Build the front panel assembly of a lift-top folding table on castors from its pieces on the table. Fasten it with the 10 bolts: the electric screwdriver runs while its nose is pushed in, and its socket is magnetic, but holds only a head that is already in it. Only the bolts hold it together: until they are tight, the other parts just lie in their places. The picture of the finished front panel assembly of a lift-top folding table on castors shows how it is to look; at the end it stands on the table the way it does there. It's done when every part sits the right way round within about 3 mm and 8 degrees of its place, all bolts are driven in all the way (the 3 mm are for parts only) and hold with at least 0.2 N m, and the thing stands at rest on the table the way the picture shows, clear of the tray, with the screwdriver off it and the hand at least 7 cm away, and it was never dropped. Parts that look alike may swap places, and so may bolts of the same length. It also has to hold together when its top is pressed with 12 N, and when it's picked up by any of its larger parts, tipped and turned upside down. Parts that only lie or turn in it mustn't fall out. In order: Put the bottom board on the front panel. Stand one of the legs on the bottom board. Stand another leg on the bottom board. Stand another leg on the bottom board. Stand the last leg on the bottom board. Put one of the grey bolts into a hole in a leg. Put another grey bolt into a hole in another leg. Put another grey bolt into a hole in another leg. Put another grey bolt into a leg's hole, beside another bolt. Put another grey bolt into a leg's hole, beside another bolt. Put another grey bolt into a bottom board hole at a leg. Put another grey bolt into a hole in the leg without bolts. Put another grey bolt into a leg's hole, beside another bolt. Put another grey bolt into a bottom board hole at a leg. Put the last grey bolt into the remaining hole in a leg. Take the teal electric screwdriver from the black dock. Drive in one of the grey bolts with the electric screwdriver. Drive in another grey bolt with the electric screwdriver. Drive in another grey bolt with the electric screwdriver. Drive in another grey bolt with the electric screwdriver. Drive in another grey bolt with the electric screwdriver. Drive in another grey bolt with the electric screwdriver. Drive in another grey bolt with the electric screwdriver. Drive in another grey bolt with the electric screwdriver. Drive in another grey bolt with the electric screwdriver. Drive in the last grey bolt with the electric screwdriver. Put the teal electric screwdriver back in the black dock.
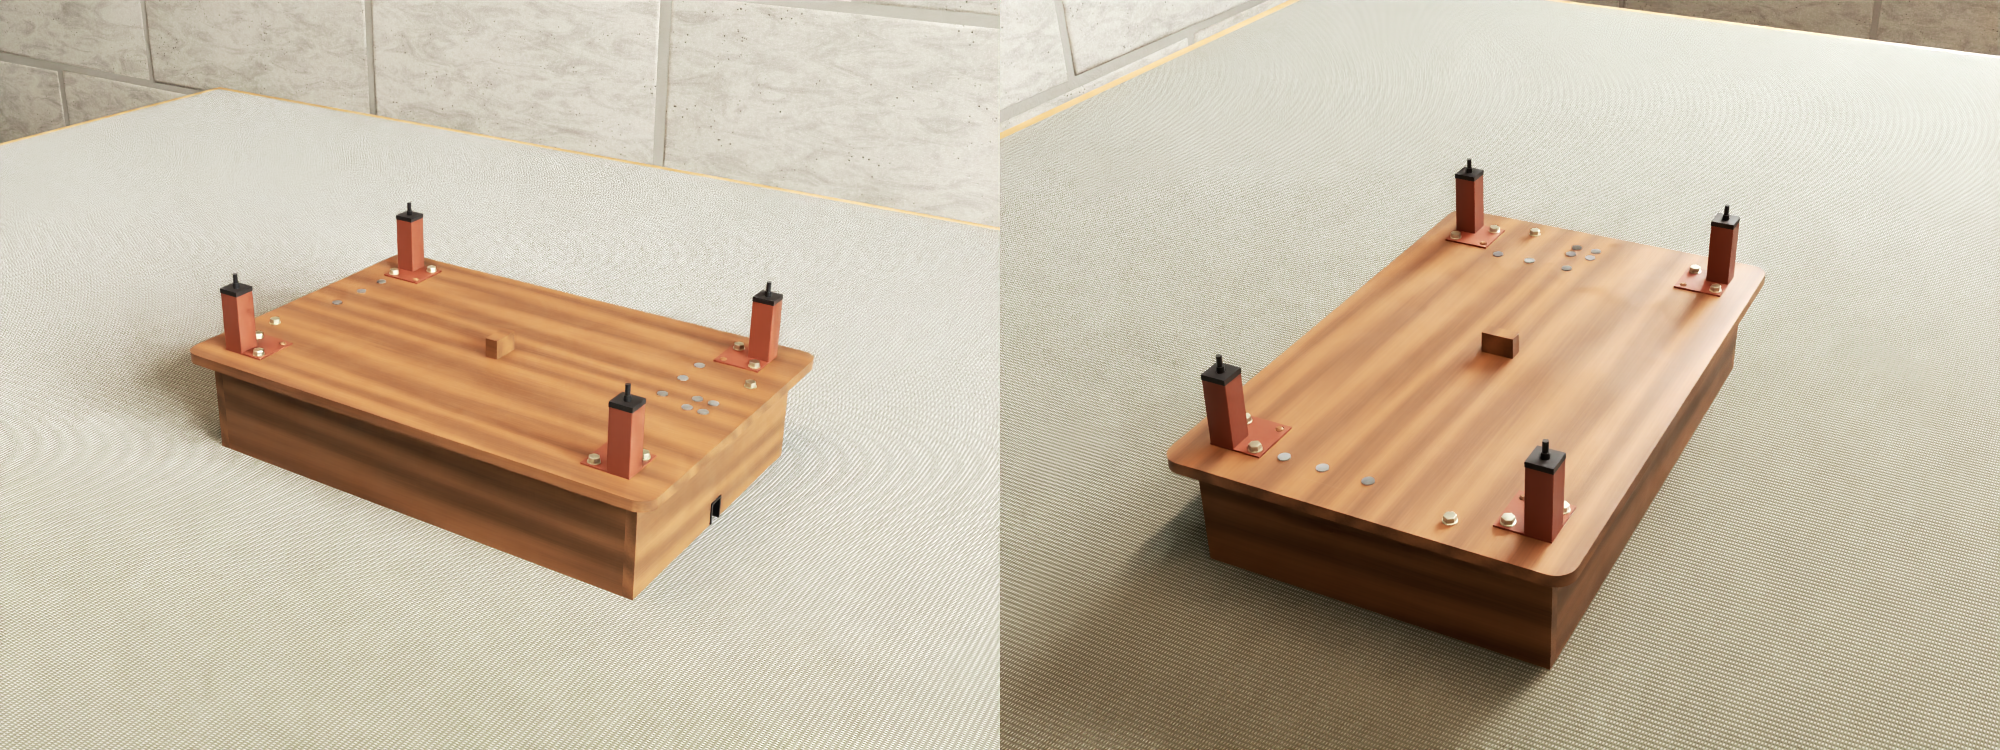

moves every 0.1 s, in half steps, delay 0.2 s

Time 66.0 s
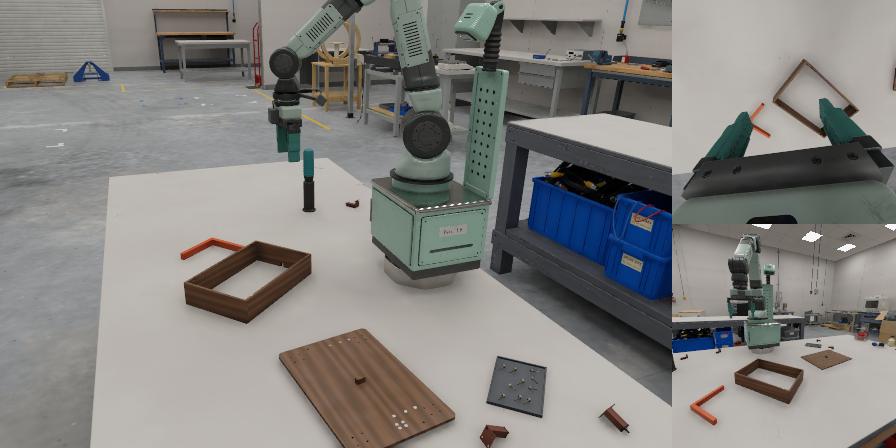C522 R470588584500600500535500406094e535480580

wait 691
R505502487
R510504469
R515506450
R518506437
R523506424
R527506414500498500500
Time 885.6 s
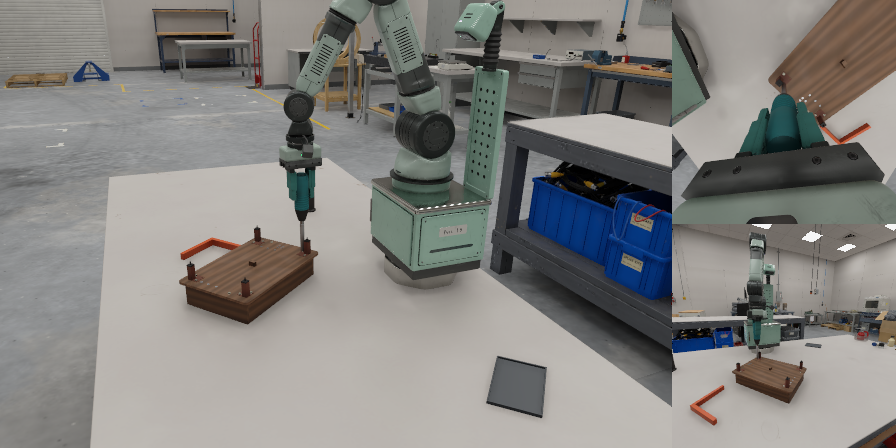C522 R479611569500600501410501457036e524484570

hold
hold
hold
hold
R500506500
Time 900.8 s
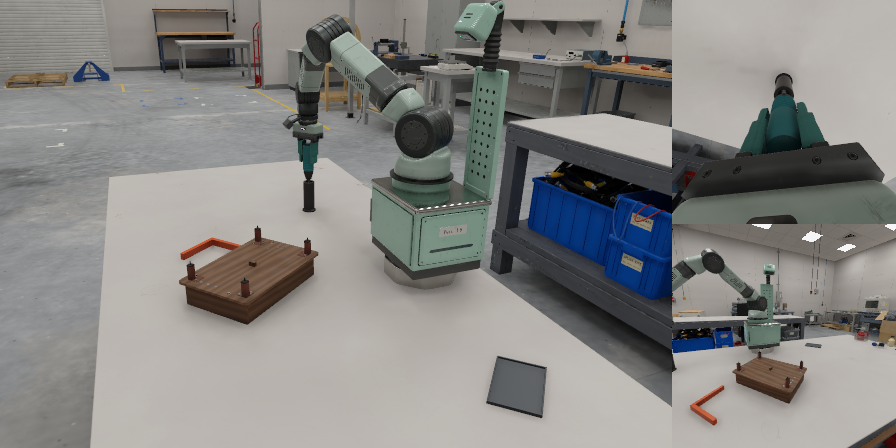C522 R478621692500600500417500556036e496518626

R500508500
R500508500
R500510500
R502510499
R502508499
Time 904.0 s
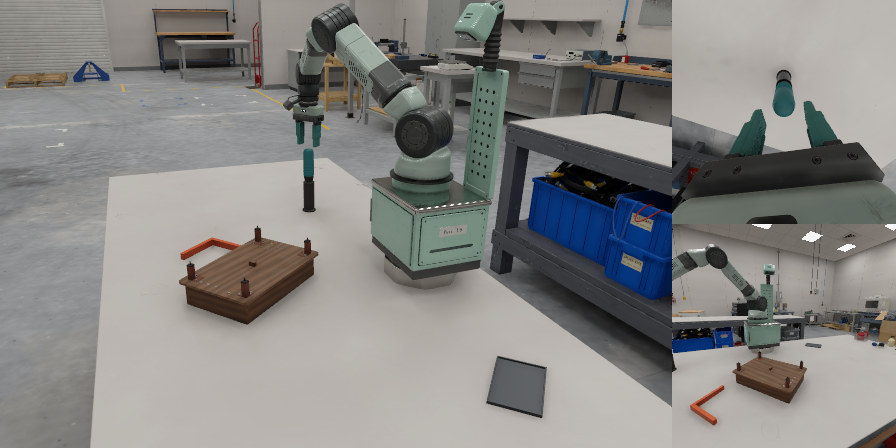C522 R478606692499600500417500556054e500511622

hold
hold
hold
hold
hold
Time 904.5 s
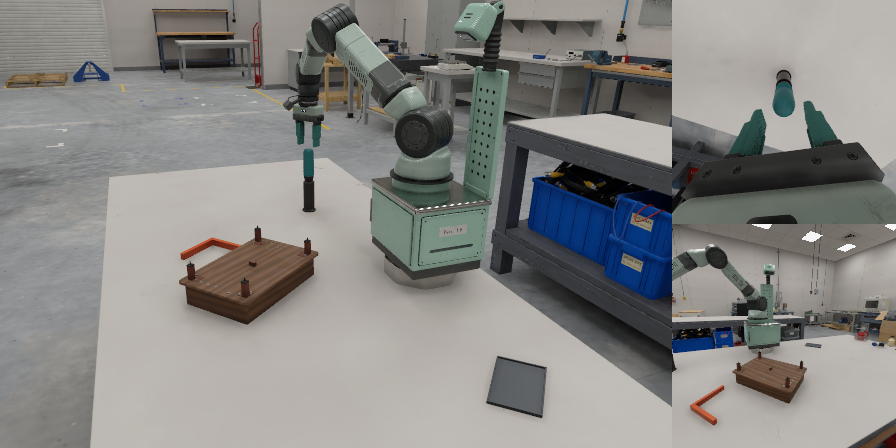C522 R478606692499600500417500556054e500511622

hold
hold
hold
hold
hold
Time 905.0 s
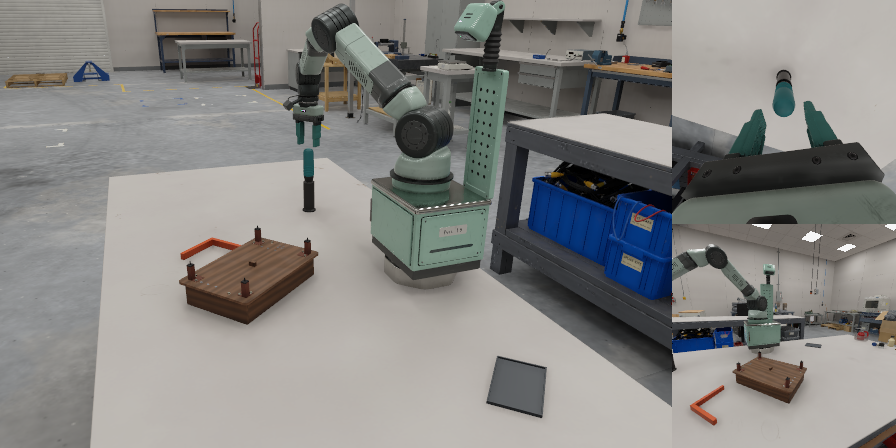C522 R478606692499600500417500556054e500511622

done
